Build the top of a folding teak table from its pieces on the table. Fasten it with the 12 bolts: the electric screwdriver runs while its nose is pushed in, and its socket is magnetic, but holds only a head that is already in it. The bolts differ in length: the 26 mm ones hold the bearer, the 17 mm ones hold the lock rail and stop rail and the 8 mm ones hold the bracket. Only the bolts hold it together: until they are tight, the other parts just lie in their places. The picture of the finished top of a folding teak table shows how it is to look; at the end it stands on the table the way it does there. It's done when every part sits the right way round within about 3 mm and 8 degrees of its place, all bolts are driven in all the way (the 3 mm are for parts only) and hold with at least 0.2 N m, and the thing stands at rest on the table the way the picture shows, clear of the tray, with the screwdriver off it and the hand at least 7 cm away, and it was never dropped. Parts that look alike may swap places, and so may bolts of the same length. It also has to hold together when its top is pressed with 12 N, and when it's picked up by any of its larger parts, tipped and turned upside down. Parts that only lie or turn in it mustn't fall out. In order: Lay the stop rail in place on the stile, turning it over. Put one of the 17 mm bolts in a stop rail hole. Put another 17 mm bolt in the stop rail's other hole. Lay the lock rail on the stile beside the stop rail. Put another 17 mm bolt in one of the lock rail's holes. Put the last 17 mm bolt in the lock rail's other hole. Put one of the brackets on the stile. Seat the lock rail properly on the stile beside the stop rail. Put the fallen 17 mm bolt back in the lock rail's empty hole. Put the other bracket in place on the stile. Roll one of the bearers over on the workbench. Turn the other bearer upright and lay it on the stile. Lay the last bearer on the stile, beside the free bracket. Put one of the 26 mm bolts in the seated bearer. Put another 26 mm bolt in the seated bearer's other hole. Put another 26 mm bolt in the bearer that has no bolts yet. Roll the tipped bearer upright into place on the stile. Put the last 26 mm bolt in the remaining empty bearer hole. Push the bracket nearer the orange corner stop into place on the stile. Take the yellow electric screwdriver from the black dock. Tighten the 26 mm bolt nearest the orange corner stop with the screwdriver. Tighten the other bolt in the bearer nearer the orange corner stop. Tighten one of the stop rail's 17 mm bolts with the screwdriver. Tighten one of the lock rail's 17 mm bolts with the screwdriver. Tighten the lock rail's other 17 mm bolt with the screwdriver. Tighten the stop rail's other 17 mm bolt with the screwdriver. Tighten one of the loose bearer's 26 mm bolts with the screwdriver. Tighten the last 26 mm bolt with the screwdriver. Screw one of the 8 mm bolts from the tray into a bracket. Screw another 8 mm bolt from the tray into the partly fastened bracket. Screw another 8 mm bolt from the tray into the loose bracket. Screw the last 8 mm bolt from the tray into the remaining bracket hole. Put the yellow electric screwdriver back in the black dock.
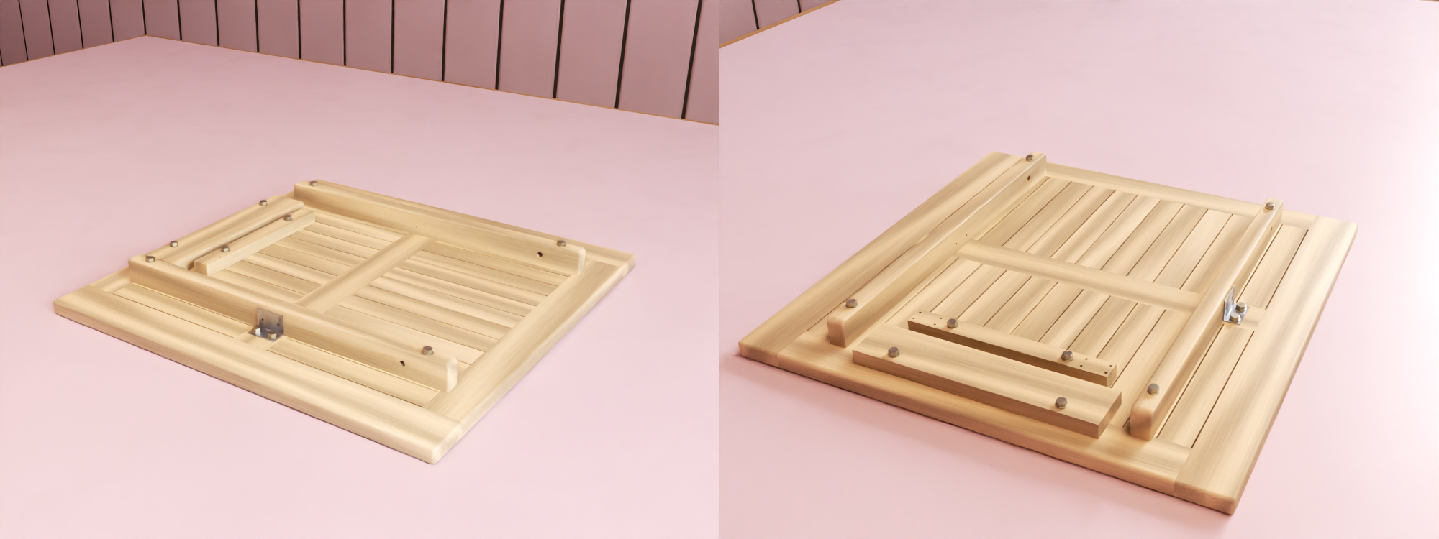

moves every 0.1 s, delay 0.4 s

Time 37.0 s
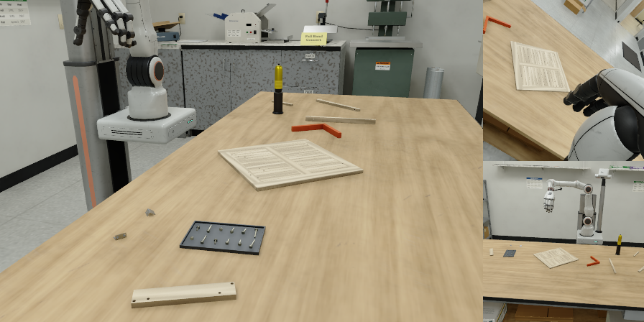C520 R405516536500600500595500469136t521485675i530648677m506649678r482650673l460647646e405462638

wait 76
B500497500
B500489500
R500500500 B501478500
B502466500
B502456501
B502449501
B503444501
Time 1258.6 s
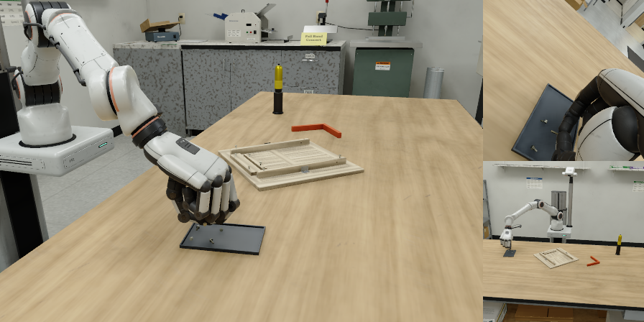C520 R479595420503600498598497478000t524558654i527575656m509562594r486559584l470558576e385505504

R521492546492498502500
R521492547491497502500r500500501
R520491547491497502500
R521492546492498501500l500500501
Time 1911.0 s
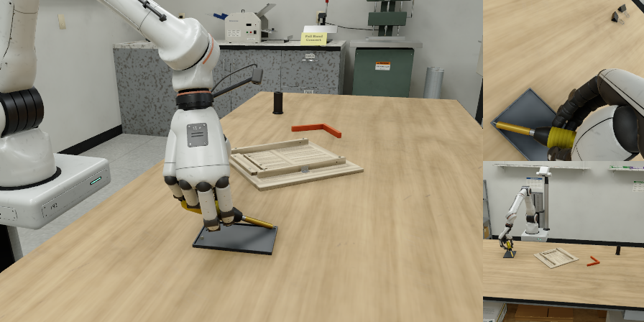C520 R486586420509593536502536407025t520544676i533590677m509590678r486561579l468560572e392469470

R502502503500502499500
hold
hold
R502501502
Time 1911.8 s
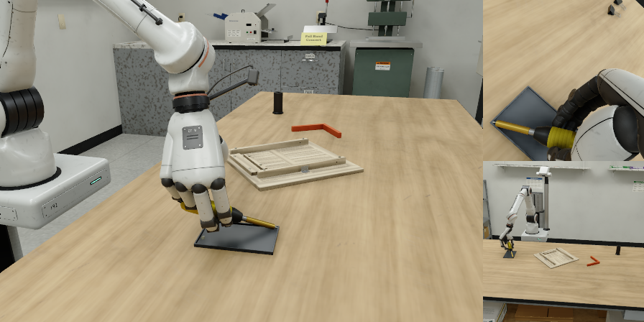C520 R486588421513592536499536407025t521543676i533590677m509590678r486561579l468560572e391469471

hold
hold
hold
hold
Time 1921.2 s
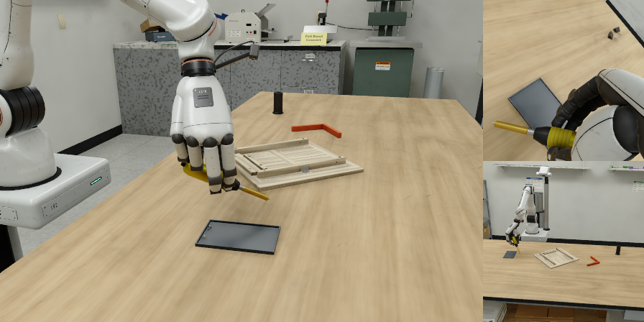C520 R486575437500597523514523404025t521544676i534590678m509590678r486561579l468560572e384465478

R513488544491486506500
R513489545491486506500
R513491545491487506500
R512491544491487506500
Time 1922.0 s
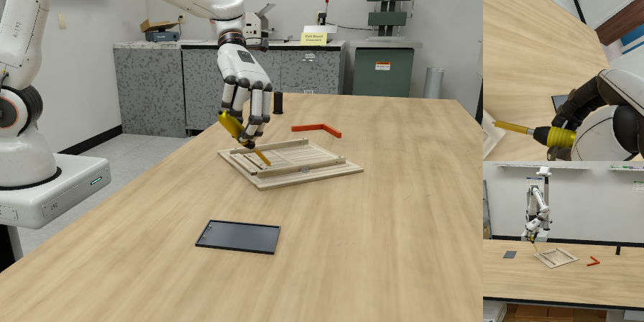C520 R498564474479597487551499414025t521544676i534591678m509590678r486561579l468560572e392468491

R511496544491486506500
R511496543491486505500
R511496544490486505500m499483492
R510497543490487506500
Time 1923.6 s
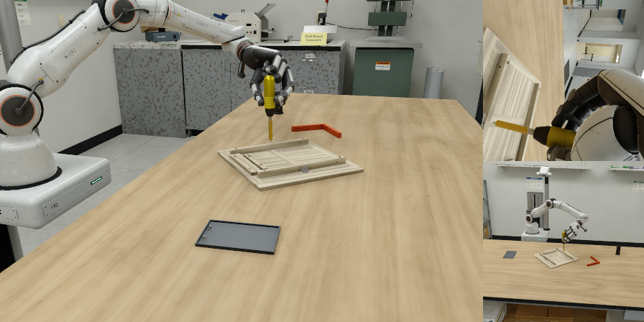C520 R518562547490559420599495484025t522544676i534591678m509589678r486561579l468560572e415498533

hold
hold
hold
hold
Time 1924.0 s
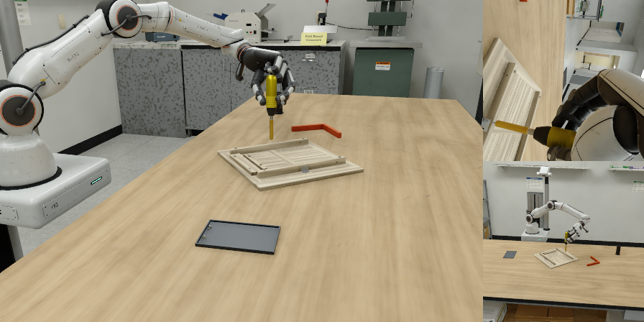C520 R520562551493556417599496489025t521544676i534591678m508589678r486561579l468560572e415503536

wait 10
Rt502533488
hold
hold
hold
Rm500483493
R498501501501499501500t504534487i497483494
R496504503503499501500
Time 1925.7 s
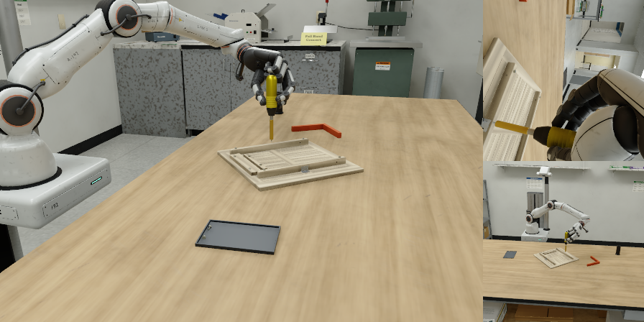C520 R520562551493556418599496489025t521544676i534590678m508590678r486561579l468560572e415502536

R496505503503499501500
R498505501
R499505499501500500500
R500504497
hold
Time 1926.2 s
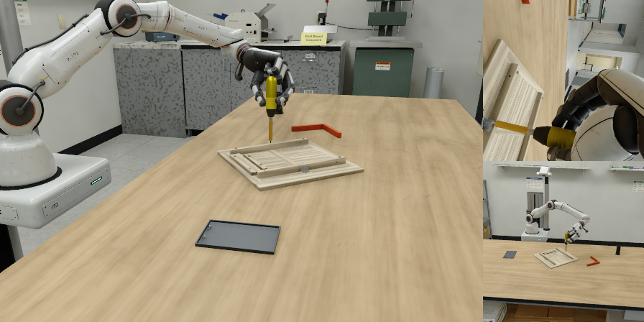C520 R519564551493558419599497489025t522544676i533591678m509590678r486561579l468560572e415502536

hold
hold
hold
hold
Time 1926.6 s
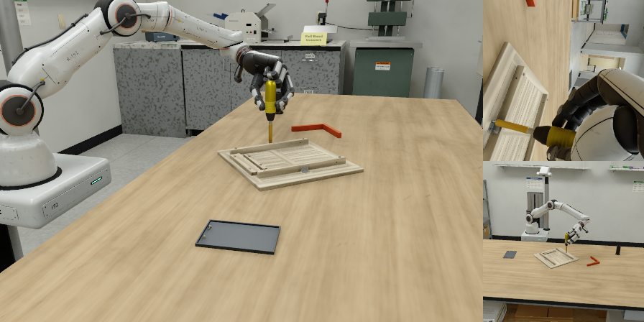C520 R519566552493559420599498490025t522544676i533591678m510590678r486561579l468560572e415502536

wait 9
R498499499
R498499498
R499499497
R499499498
R498500499
R498501499
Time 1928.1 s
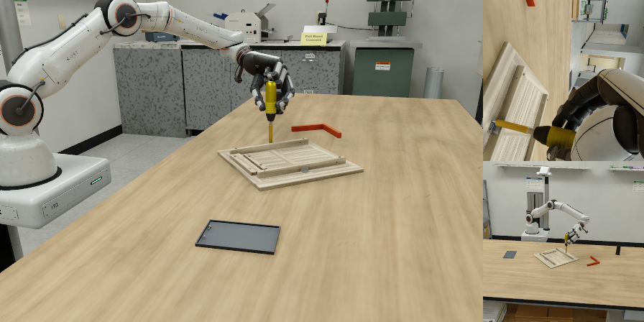C520 R519567551493559420599498490025t522544676i533591678m510590678r486561579l468560572e415501535

R499501499
hold
R499499500
hold
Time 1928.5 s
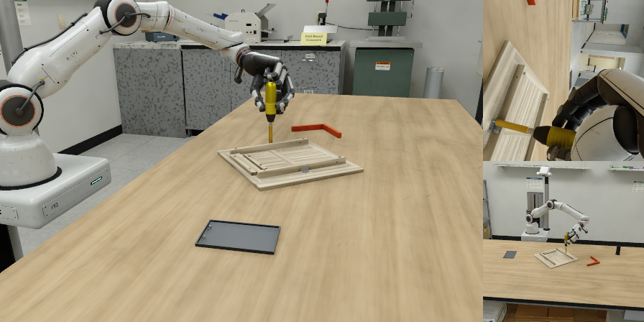C520 R519567551493559420599498490025t522544676i533591678m510590678r486561579l468560572e415501535

hold
hold
hold
hold
hold
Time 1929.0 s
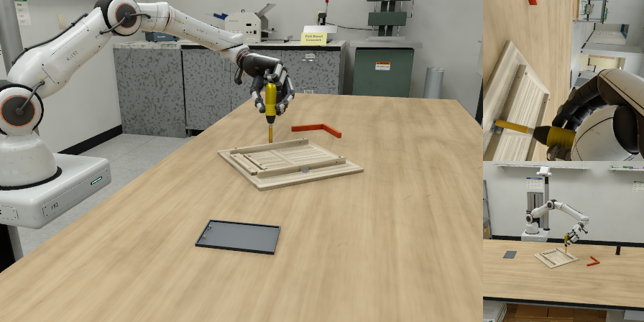C520 R519568551493559420599498490025t522544676i533591678m510590678r486561579l468560572e415501535

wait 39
R498500499
R498503499
R499505500
R499506500i498483495
hold
hold
hold
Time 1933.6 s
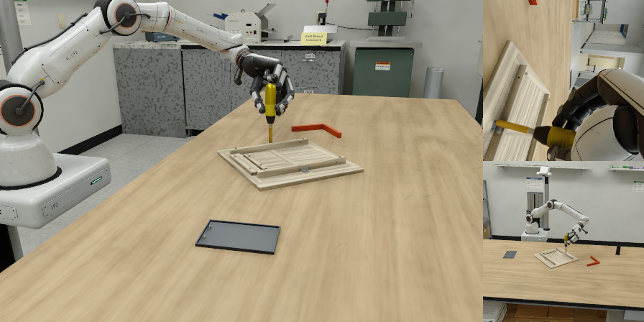C520 R519568551493559420599497490025t522544676i533591678m509590678r486561579l468560572e415501535

R498503498
hold
R498504499
hold
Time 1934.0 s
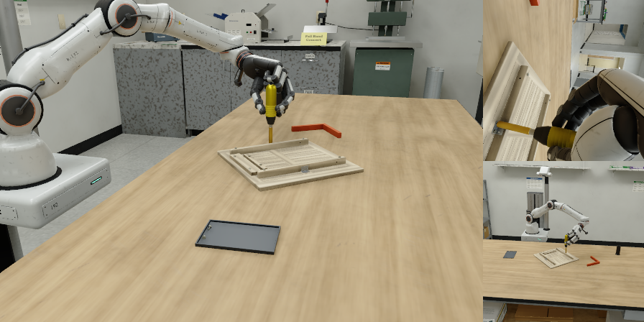C520 R519569551494559420599497490025t521544676i533591678m509590678r486561579l468560572e415502536

hold
hold
hold
R498504498t505533487
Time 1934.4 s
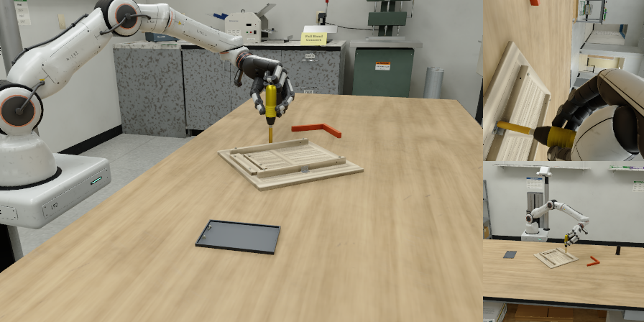C520 R519569551494559420599497490025t521544676i533591678m509590678r486561579l468560572e415502536

hold
hold
hold
Rt505533488
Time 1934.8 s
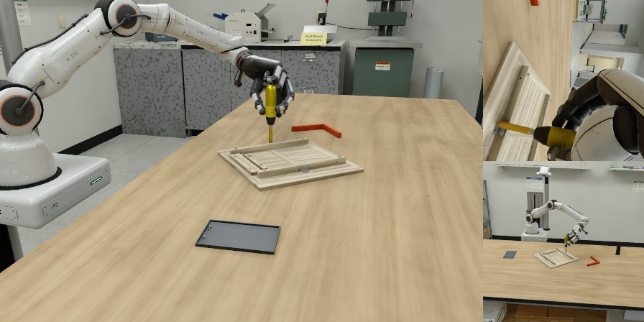C520 R519569551494559419599497490025t521544676i533591678m509590678r486561579l468560572e415502536

hold
hold
hold
hold
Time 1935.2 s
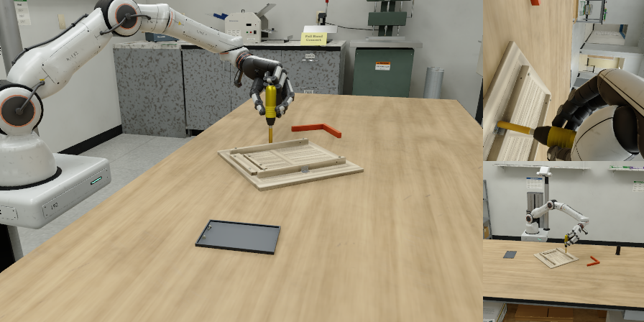C520 R519570551494559419599497490025t522544676i533591678m509590678r486561579l468560572e415502536

R499504499
hold
hold
hold
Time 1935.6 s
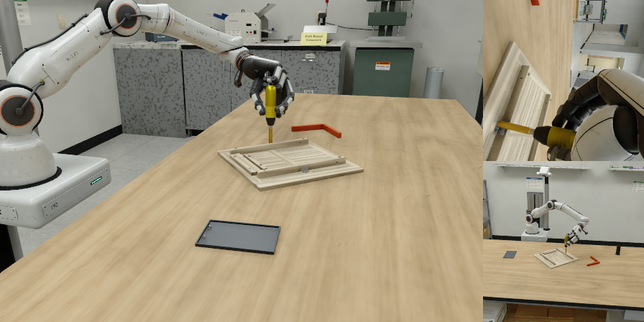C520 R519570551494559420599497490025t522544676i533591678m509590678r486561579l468560572e415502536

R497504498t507536487
Rt508537486i498486496m499485494
hold
Rt506535487i498484495
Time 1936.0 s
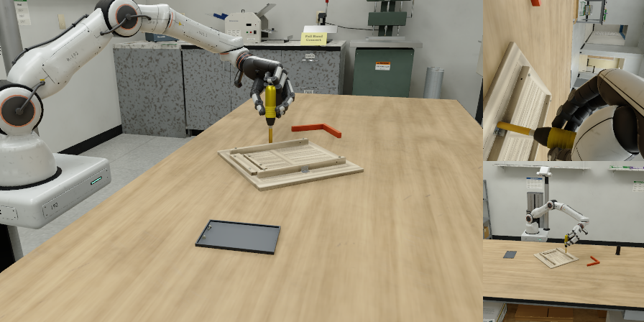C520 R519570551494559419600497490025t519542676i533588677m509588677r486561579l468560572e415502536

hold
hold
Rt506535487
hold
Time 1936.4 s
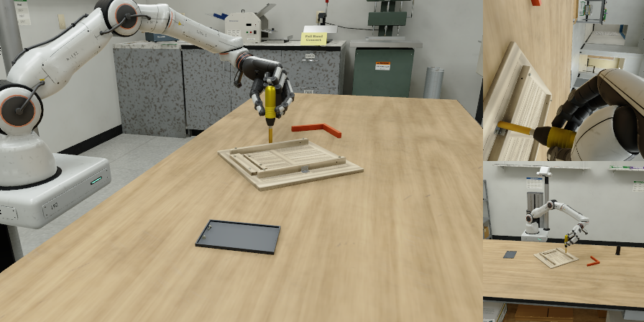C520 R519570551494559420599497490025t521544676i534590678m509589678r486561579l468560572e415502536

hold
hold
hold
hold
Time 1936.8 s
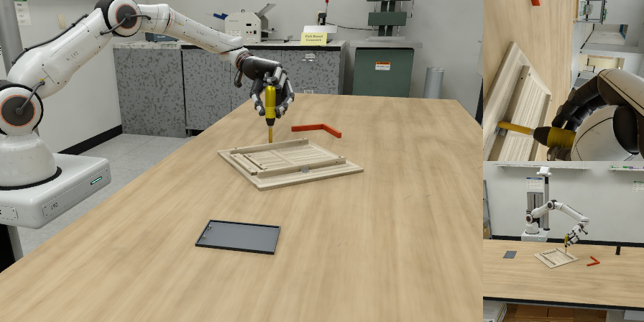C520 R519570551494559420599497490025t521543676i534590678m509589677r486561579l468560572e415502536

hold
Rt507535487
hold
hold
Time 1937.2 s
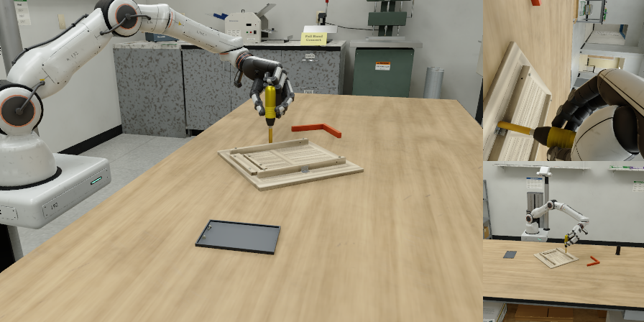C520 R519570551494559420599497490025t521543676i534590678m509589677r486561579l468560572e415502536

hold
Rt506534488
R499502498t506527491i498487496m499488496
R499500498t505522493i498490497m499490497
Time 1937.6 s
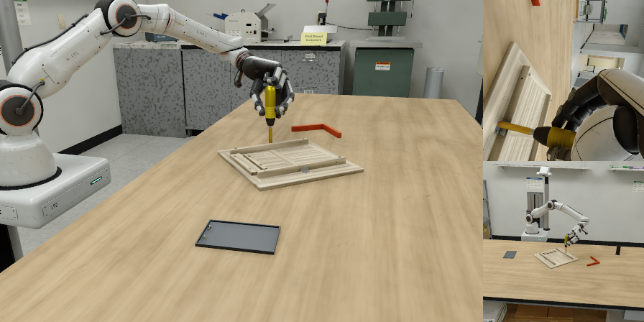C520 R519570551494559420599497490025t522543676i534590678m509589677r486561579l468560572e415502536

R495500499500500497500t505519495i498492498m499492498
R490501500499500493500t505516496i499492498m499493497
R485502500499500489500t504513497i499493498m500493497
R482503500499500487500t504513497m500494498
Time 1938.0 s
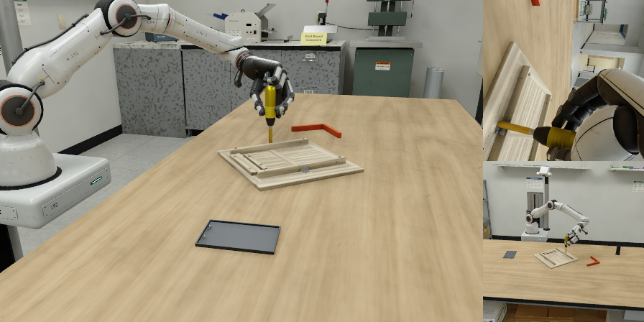C520 R519570551494559420599497490025t522543676i534590678m509589678r486561579l468560572e415502536

R481504501498500486500t504512497i499494498m500495498
R482505501498501485500
R483506501498501487500t504511497
R486505500498501489500i499494499
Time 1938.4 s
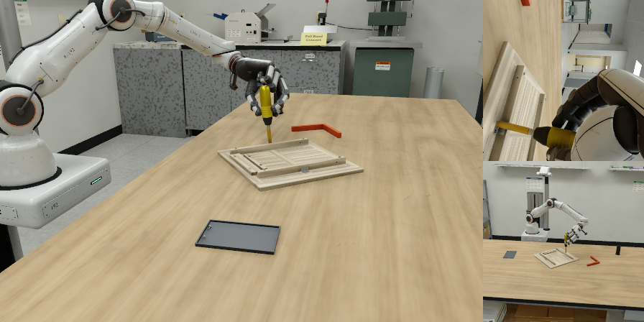C520 R515570551501559419598485490026t522543676i533591678m509589678r486561579l468560572e412498535

R491503499499501493500m500496499
R496501498t503511498i499495499
R498497498
R498494499t502510498
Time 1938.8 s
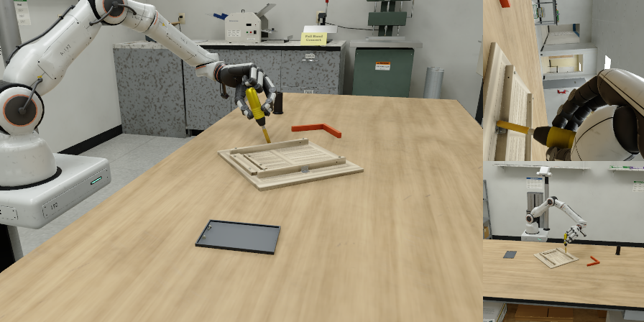C520 R509571552513555418593464491027t522543676i533591678m509589678r486561579l468560572e407494537

R500489499500500502500
R503485499500500505500
R508483499501500509500t500511497
R511484499502500511500
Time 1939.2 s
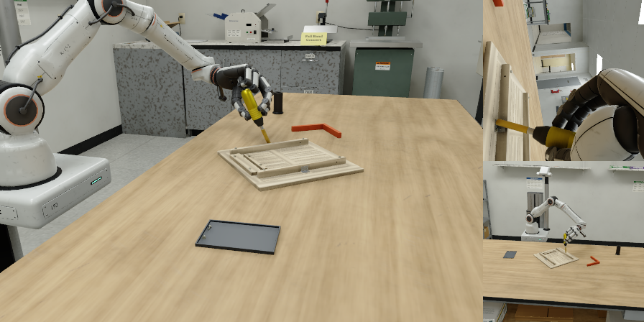C520 R507571552515554417591460491027t524542677i533591678m509590678r486561579l468560572e405494537

R509488498501500508500t499510497
R503494499
hold
hold
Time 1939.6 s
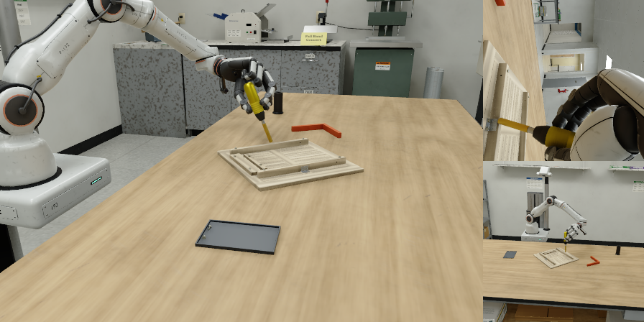C520 R509566552511556418594468491027t524542677i533592678m509589678r486561579l468560572e406493536

hold
Rt499510497
hold
Rt498510498m500497499
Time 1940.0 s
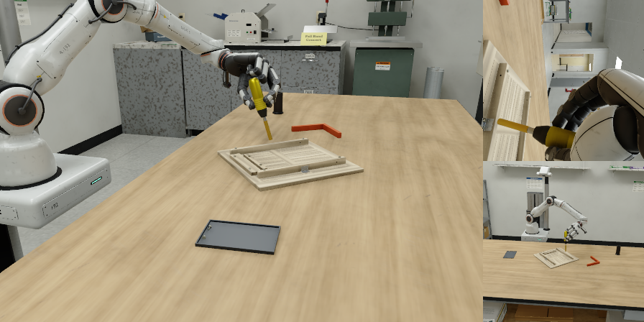C520 R511563552507557418596475490027t524542676i533592678m509589678r486561579l468560572e407493535

hold
hold
hold
hold
hold
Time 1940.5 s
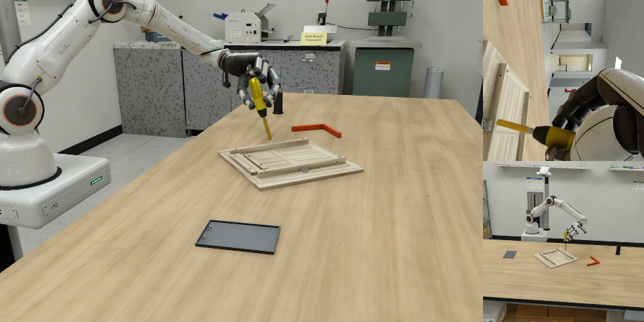C520 R511563552507557418596475490027t523543676i533592678m509589678r486561579l468560572e407493535

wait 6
Rt499510497
hold
hold
Rm500496498
hold
hold
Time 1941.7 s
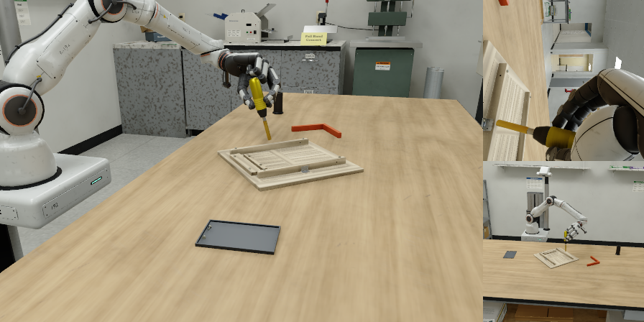C520 R511563552507557418596475490027t522542677i533591678m509590679r486561579l468560572e407493535

hold
hold
hold
hold
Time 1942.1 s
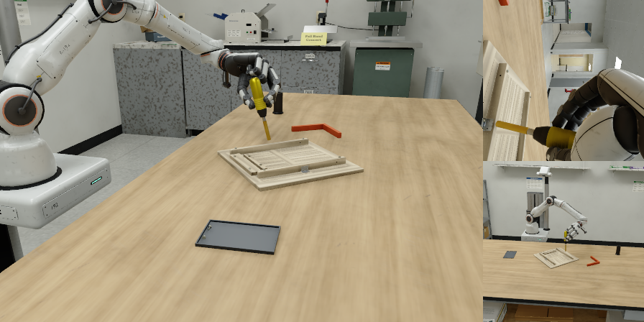C520 R511563552507557418596475490027t522543676i533591678m509590678r486561579l468560572e407493535

hold
Rt499510498
hold
hold
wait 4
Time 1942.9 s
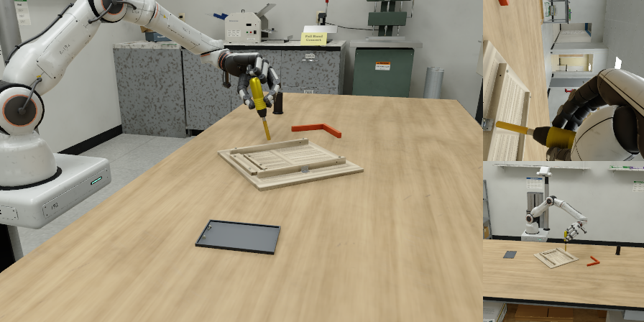C520 R511563552507557418596475490027t522542677i533591678m509590678r486561579l468560572e407493535

hold
hold
hold
Ri500495499
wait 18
R499498495
R499497489500500501500t500511497
R500494479500501501500
R500492471500502501500
R500492463500502502500t500510497i499495498
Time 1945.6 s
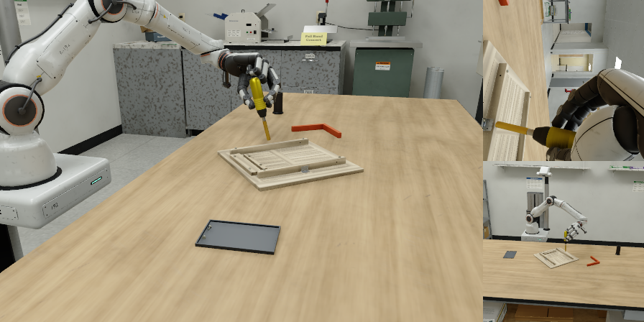C520 R511563552507557418596475490027t522542677i534591678m509590678r486561579l468560572e407493535

R499492457499502502500
R498491454499502502500
R496492455499502502500
R495493455499502502500
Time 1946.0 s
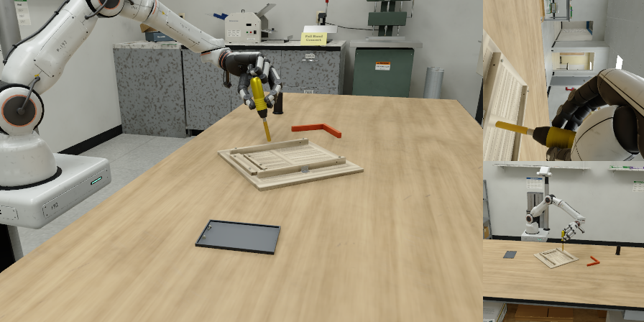C520 R511562543505557418596476489027t522543677i534591678m509590678r486561579l468560572e406489530

R494494455499502502500
R493494454499502502500m500497499
R492495454500502502500
R491496453500502502500
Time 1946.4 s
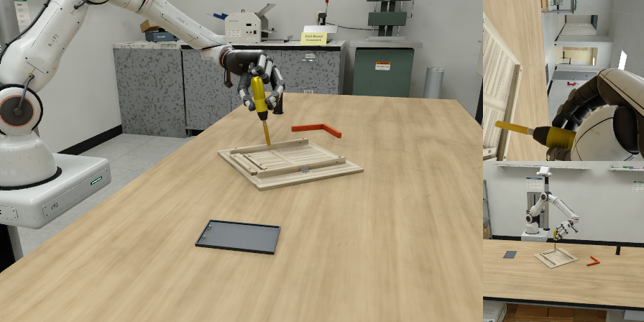C520 R510559524501556417597479487027t522543676i533591678m509590678r486561579l468560572e403481520

R490497454500502502500
R488498455500502503500
R488498455500502503500
R487499456500503502500m499496499
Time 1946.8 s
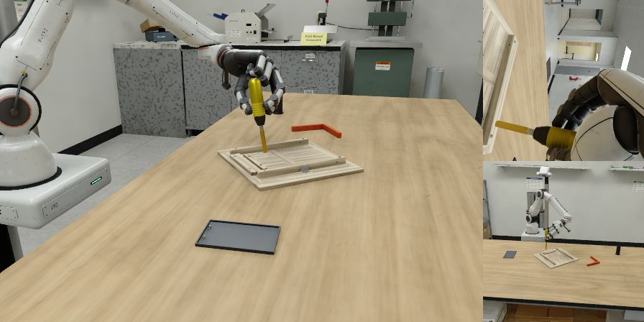C520 R507557504497555417597482484027t522543676i533591678m510590678r486561579l468560572e399475511

R486500457501503502500
R485501456501502502500
R484501457501502502500
R482502457501502502500
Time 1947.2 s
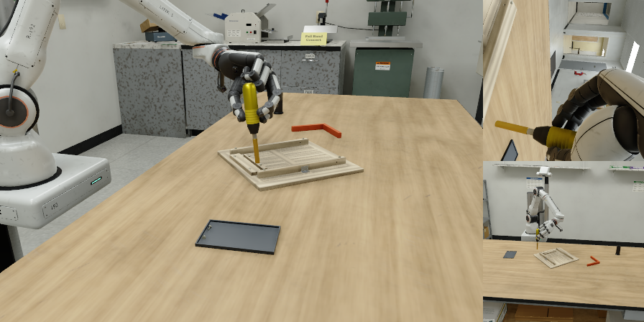C520 R502557484492555417597487482027t522543676i534591678m510590678r486561579l468560572e393470502

R482503458501502502500
R480504458502502502500
R479505459502503502500
R478506460502503502500
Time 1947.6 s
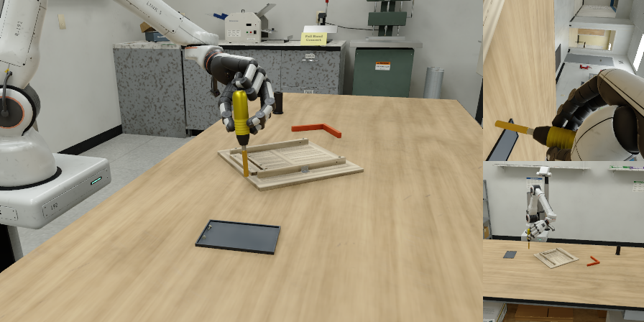C520 R496558465487556418597490478027t522543676i533591678m509590679r486561579l468560572e387467495

R479507463502502502500
R482508469502502502500
R487508477
R492507486
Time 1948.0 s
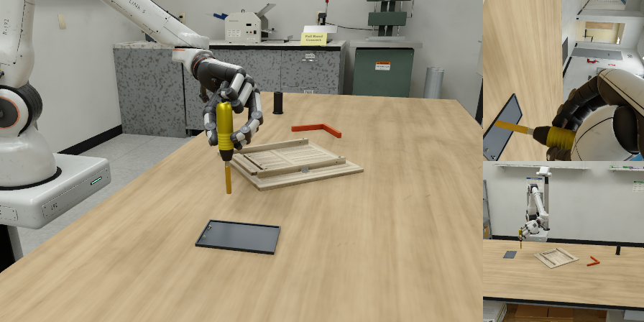C520 R487561446482558420596495474027t522543676i533591678m509590679r486561579l468560572e381464489

R495505493500500500500
hold
hold
hold
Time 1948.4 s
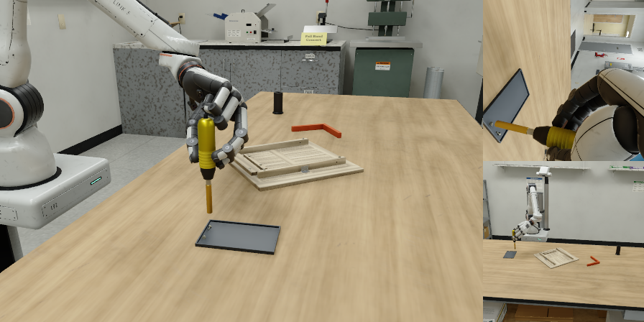C520 R480565433478560423596498471027t522543676i533591678m509590679r486561579l468560572e377463486

hold
hold
hold
hold
hold
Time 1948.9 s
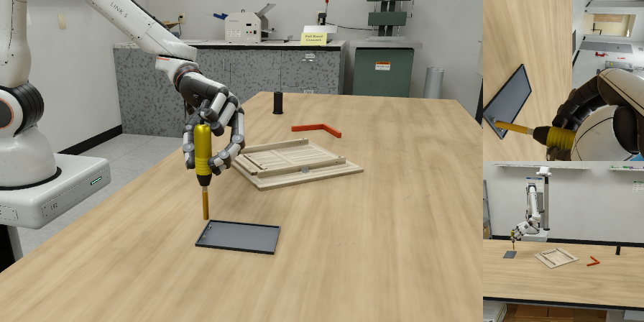C520 R478567431478560423596498471027t522543676i533591678m509590679r486561579l468560572e377463486

hold
hold
Rm500495498
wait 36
R499500500t500509498m500494498
R497502500
R495505500
R496505500
R498504500
R499502500
hold
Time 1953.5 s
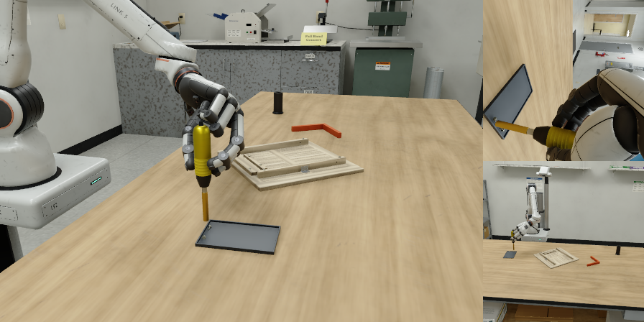C520 R478567431478560423596498471027t522543676i533591678m509589678r486561579l468560572e377464486

hold
hold
hold
hold
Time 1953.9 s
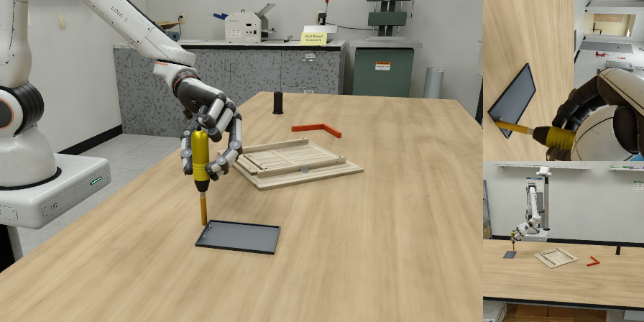C520 R477569431478560423596498471027t522542676i533591678m509589678r486561579l468560572e378464486

hold
R499500500
R499501500
R499502500
R500501500
R499499500
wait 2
